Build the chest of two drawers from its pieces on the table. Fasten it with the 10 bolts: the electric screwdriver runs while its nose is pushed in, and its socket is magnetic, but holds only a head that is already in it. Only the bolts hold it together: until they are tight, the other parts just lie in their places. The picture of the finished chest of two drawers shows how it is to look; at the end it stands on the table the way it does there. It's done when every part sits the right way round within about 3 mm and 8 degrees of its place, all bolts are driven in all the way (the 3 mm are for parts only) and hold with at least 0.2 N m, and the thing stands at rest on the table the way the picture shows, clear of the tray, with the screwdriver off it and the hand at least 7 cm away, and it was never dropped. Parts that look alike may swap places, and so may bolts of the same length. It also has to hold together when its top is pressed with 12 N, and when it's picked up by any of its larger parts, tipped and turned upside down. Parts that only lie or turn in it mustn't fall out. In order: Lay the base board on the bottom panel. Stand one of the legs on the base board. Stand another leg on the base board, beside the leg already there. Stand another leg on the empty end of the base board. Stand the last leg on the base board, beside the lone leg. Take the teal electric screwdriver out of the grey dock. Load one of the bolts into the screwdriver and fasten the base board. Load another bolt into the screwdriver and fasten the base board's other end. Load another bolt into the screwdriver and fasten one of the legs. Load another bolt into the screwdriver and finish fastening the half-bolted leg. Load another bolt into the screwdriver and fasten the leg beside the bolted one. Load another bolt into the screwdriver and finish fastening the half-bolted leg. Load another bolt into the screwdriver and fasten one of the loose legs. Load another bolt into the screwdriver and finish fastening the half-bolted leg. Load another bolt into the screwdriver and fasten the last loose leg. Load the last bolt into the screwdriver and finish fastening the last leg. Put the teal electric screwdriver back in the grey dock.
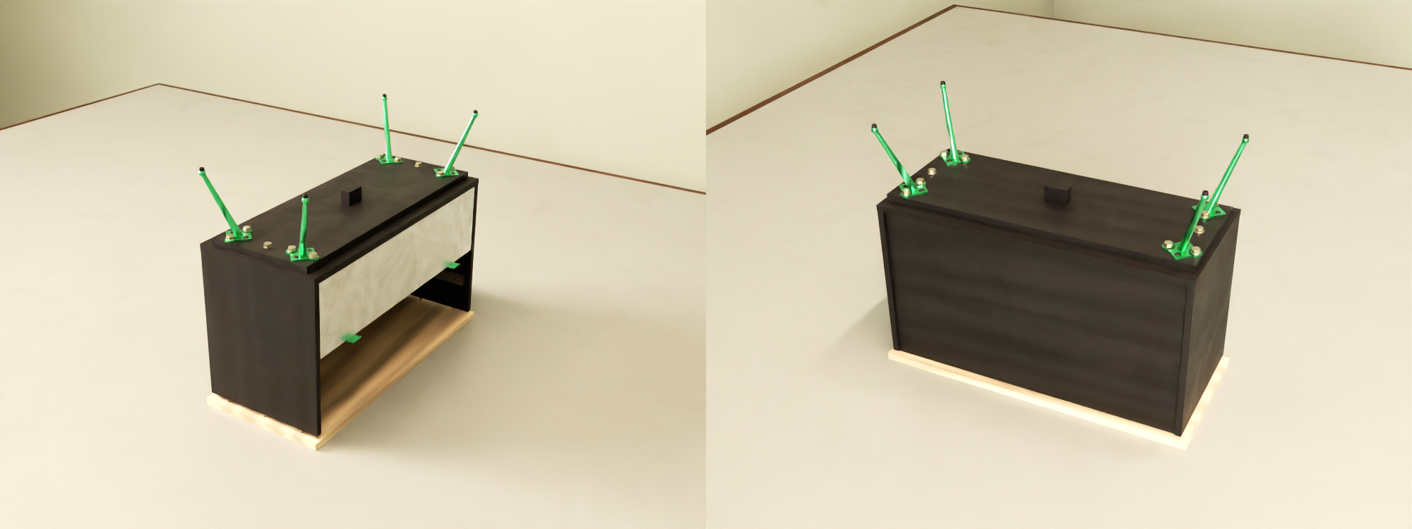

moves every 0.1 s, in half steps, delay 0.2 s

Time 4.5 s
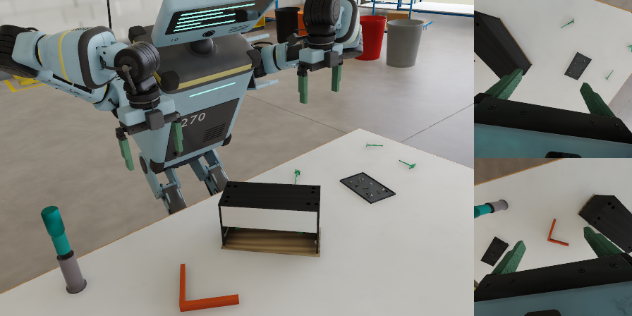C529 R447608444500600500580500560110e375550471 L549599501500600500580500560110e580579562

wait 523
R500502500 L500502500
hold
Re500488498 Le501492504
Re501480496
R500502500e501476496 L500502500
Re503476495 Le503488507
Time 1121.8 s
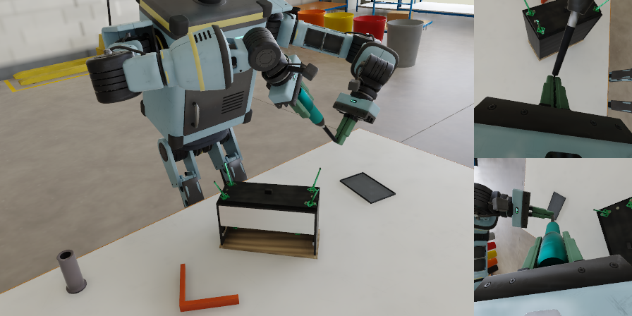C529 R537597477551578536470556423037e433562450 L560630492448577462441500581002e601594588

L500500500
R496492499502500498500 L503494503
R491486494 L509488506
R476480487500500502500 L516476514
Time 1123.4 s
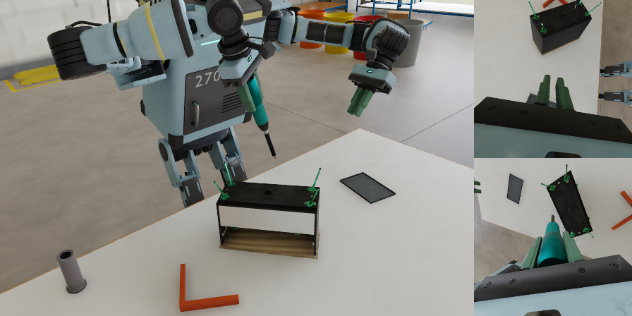C529 R501587462520597515455523414037e414548452 L572614500449577462441500581012e604585597

R436494474487500522500
R440494475488498518500
R445514478490500518500
R462518486491500512500
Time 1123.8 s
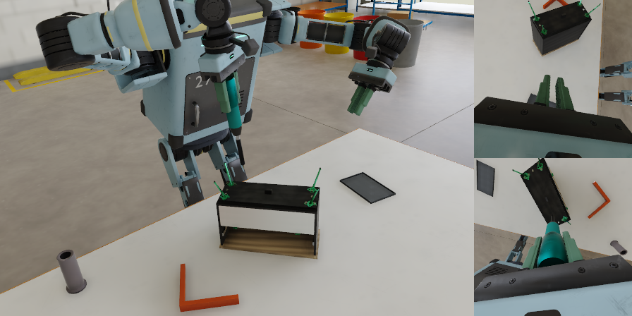C529 R488587456505600505453507412037e409545454 L571614501448577463441500581012e604585597

R479528493494500507500
R490538500497500503500
R498538502
R500528502
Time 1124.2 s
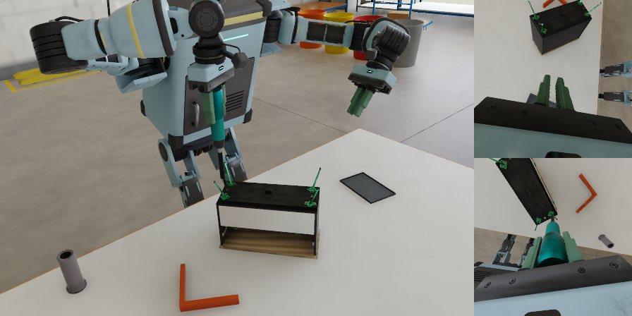C529 R482593454499600501452500412037e406547454 L572614500448577462441500581012e604585597

R500516502
R500506500
hold
R500498500
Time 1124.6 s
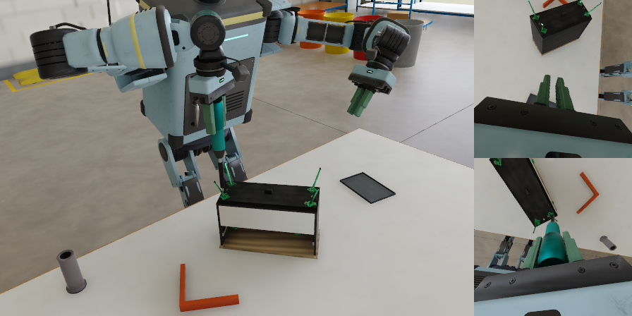C529 R482598455499600501453500412037e406549453 L572614500448577462441500581012e604585597

hold
hold
hold
hold
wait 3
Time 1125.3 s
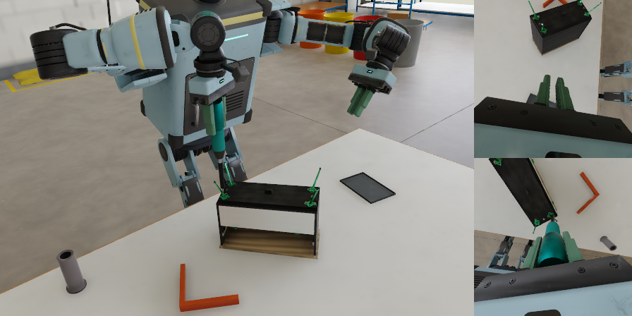C529 R482598455499600501452500412037e406549453 L572614500448577462441500581012e604585597

R500498500500500502500
hold
R500498500500500500500
hold
hold
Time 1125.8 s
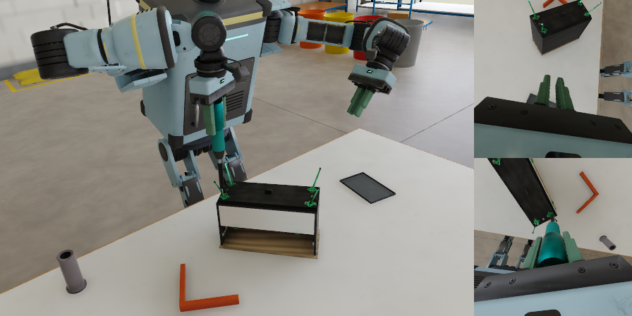C529 R482598455498600500452499412037e406549453 L572614500448577462441500581012e604585597

hold
hold
hold
hold
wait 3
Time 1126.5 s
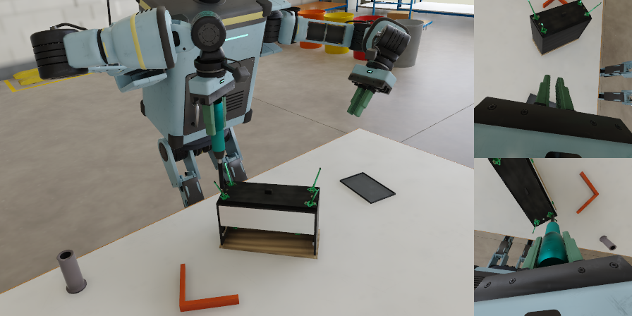C529 R482598454498600500453500412037e406549453 L572614500448577462441500581012e604585597

hold
hold
hold
hold
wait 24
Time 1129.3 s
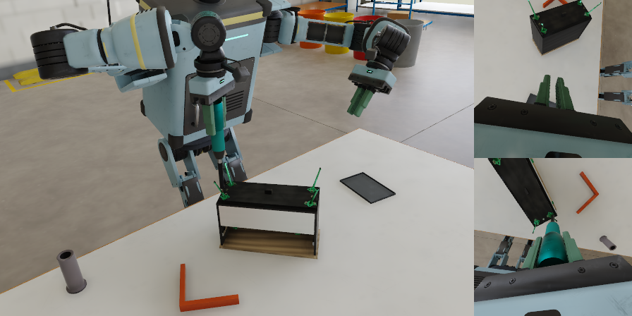C529 R482598454498600500453500412037e406549453 L572614500448577462441500581012e604585597

hold
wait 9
L500500500500500500488
R502504502 L491502494
R503514503 L478504487
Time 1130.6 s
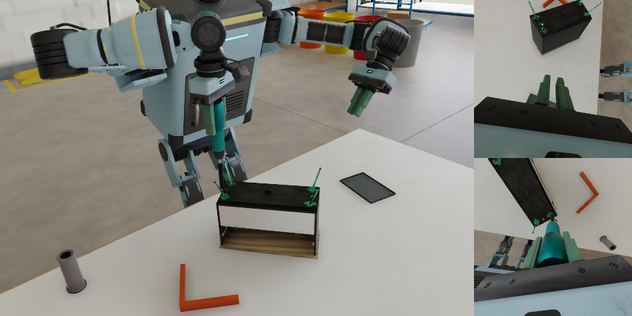C529 R482598454498600500453500412037e406549453 L572614500448577462441500581007e604585597

R502520500 L458506475500502500500
R498518498 L439508460500504502500
R498516498 L425512447500504502500
R498514500 L420514442500504500500
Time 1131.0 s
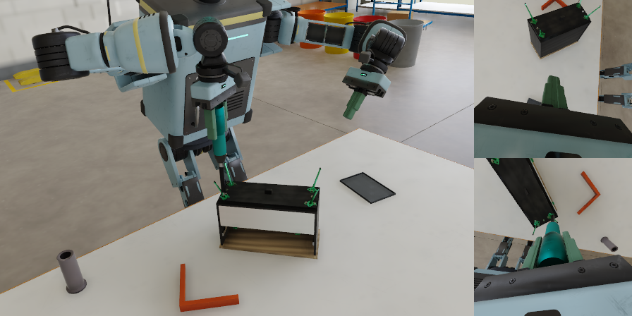C529 R482602455498600500453499412037e406551453 L563615495448577463442499581000e603586590

R500506502 L419514440498504500500
R499504504 L419516438498504502500
R501504504 L417518439500504502500
R501504504 L413514440498504502500
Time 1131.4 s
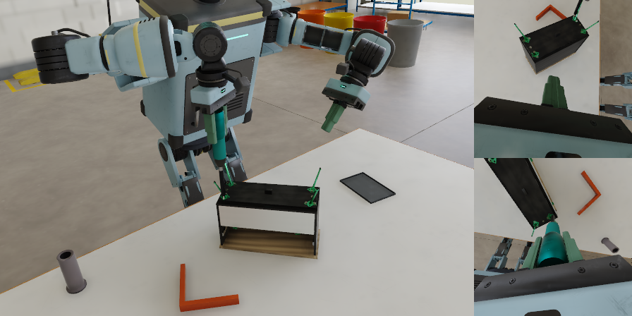C529 R482603455498600500453499412037e406551453 L546618482446576465445499583000e597589574

L414514443
R498496500 L417518447498504502500e455502435
R497496495 L421524448
R497496493 L427530450498502502500
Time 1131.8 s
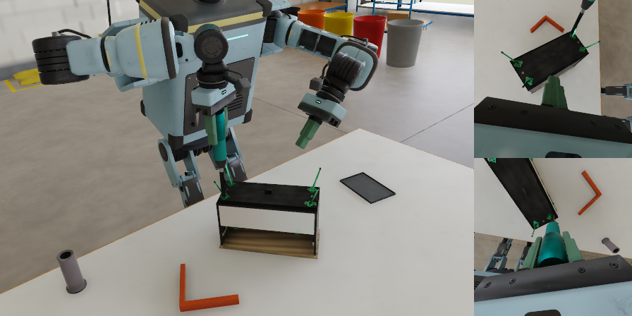C529 R482604455498600500453499412037e406552452 L527622469444575466447499585000e587591559

R499498496 L437542460
R502498498 L449552469
R505498503 L462556478
R507496504 L470552485
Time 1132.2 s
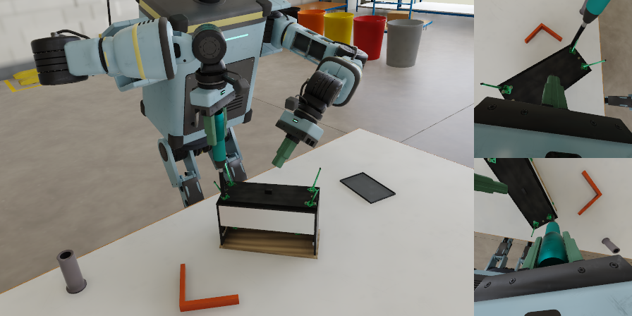C529 R482604454498600501452500412037e406552452 L513631460443575466448500586000e577595549

R503496503 L481540492500500500500
R498498502 L489530496
R492498500 L497520497
R492500500 L500510500
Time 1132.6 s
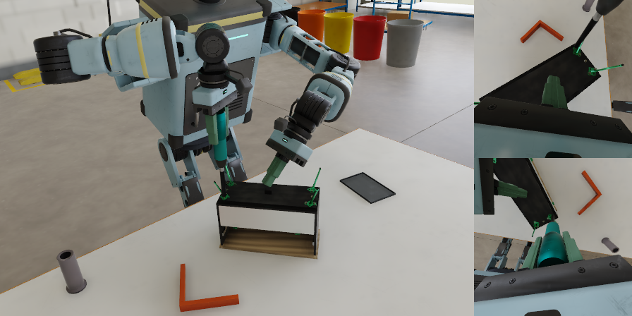C529 R482604455498600500453499412037e407552452 L508640458443575466448499586000e572599546

R496500499
R501500496
R505498495
R507498495 L502506500
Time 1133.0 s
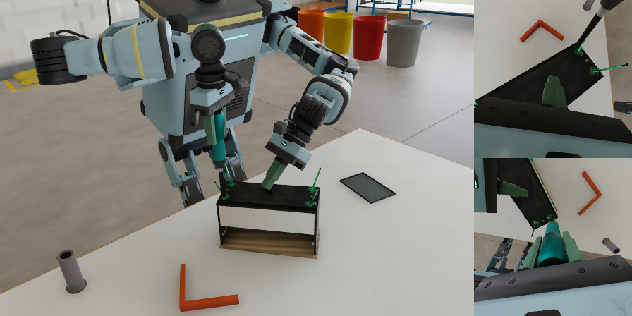C529 R482604455499600501453500412037e405552453 L508641458443574466449500586000e572599547

R504498499
R499496504
R497496505
R496498507
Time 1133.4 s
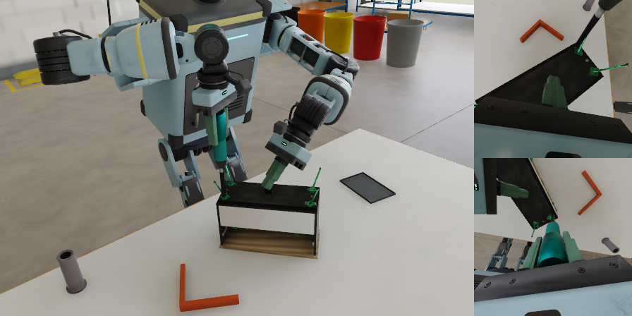C529 R482604455498600501453500412037e406552452 L508641458442574466449500586000e572600547

hold
R498498500
R499498496
hold
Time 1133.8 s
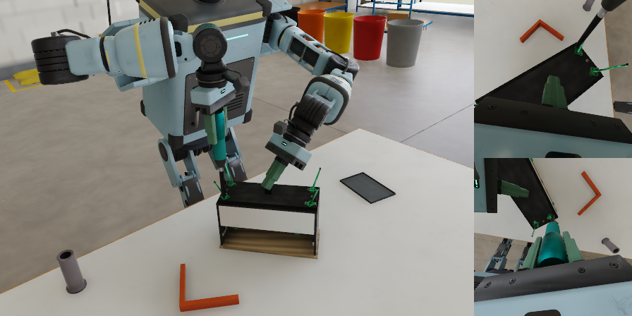C529 R482604455499600500453499412037e406552452 L508641458442574466449500586000e572600547

R500498498
hold
hold
hold
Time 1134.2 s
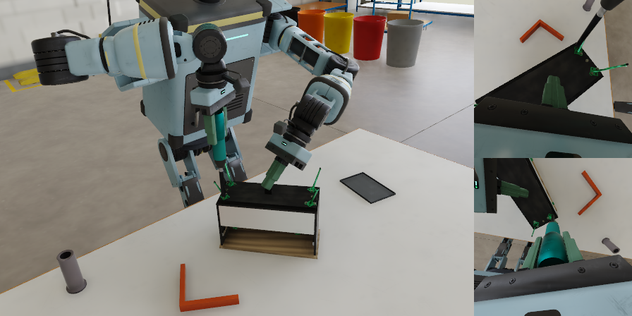C529 R482604455498600500453500412037e406552452 L508641458442574466449500586000e572600547

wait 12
R500502500
R500508500
R500510500
R500510500
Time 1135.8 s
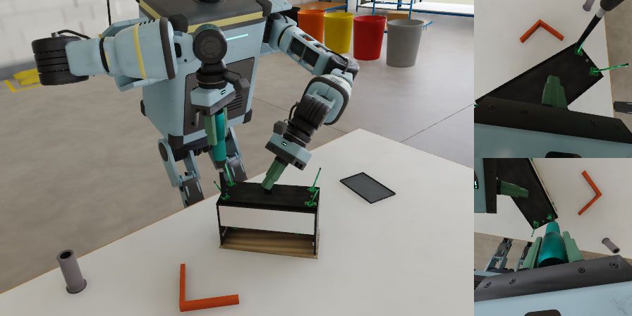C529 R482605455498600500453500412037e406552452 L508641458442574466449500586000e572600547

R500512498
R498510498
R498508498
hold
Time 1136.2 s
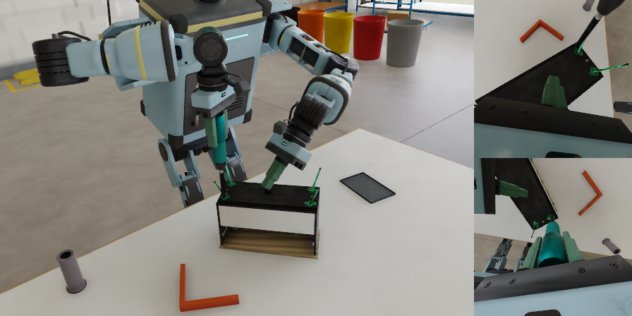C529 R482606455498600500453500412037e406553452 L508641458442574465449500586000e572600547

R500510500
hold
hold
R498508498
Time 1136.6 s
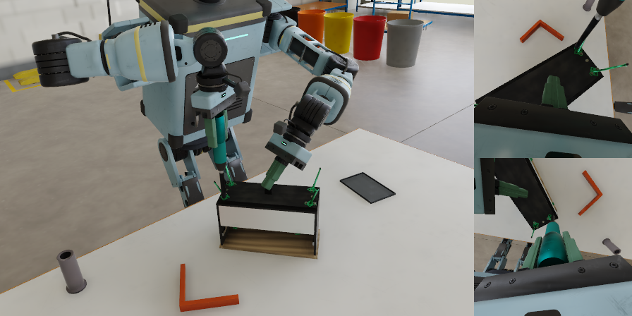C529 R482606455498600500453499412037e406553452 L508641458442574465448500586000e572600547

hold
hold
R498508500
hold
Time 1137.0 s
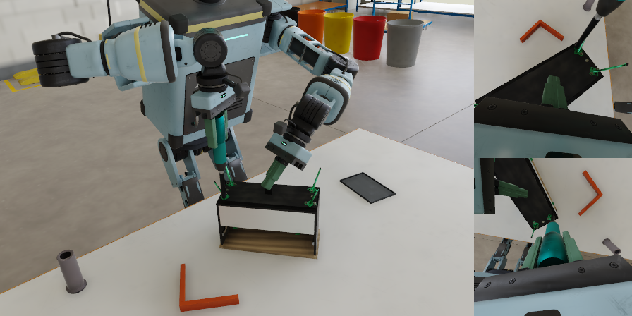C529 R482606455499600500453500412037e406553452 L508641458442574465448500586000e572600547

hold
R498510500
hold
hold
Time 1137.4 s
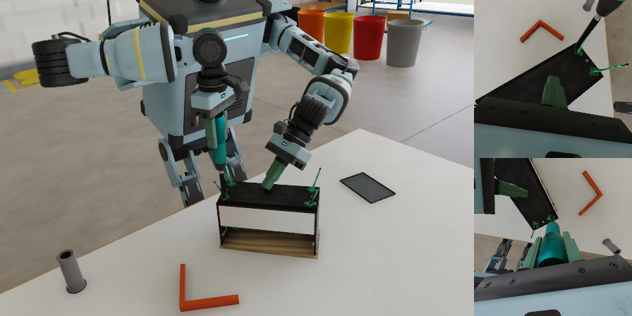C529 R482606455499600500453500412037e405553452 L508641458442574465448500586000e572600547

hold
hold
hold
R498510500
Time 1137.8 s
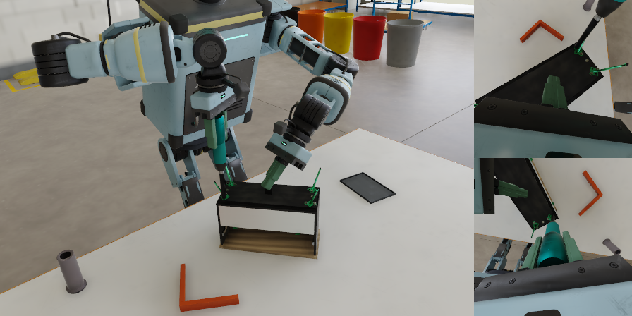C529 R482606455499600500453500412037e405553452 L508641458442574465448500586000e572600547

R500510500
hold
hold
R500510500
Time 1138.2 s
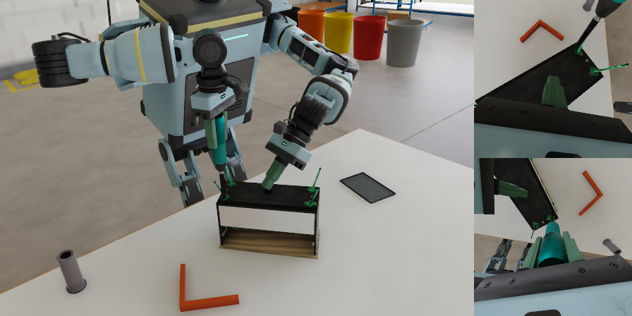C529 R482606455499600500453499412037e406553452 L508641458442574465448500586000e572600547

hold
hold
R498508498
hold
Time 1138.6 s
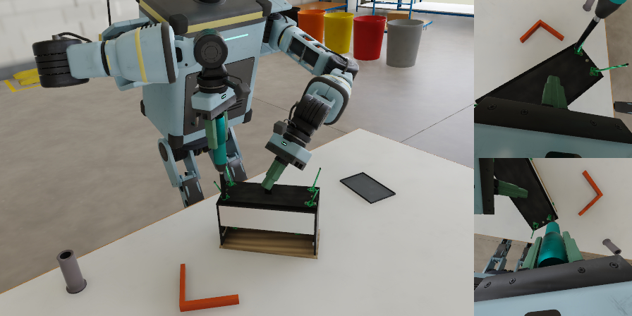C529 R482607455498600500453499412037e406553452 L508641458442574465448500586000e572600547

hold
hold
R500510500
Re502496500
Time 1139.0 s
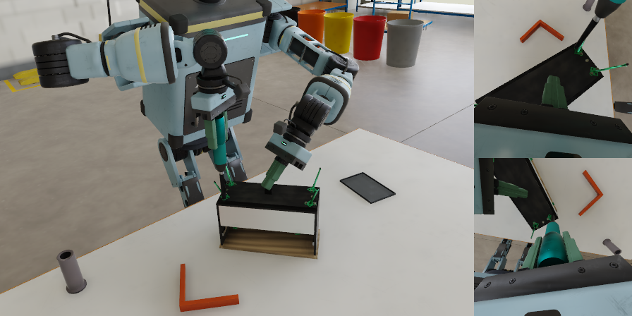C529 R482607455499600500453500412037e406554452 L508641458442574465448500586000e572600547

R500510500
hold
hold
R498510498
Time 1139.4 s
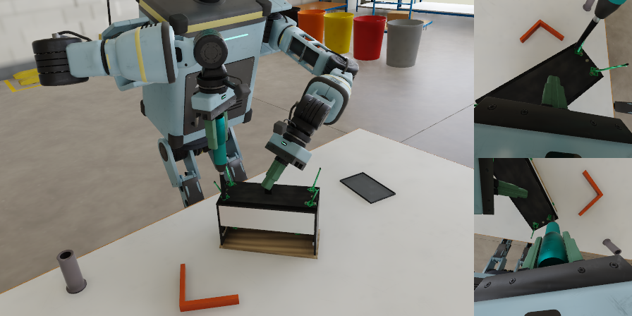C529 R482607455498600500453499412037e406553452 L508641458443574465448500586000e571599547

hold
hold
hold
hold
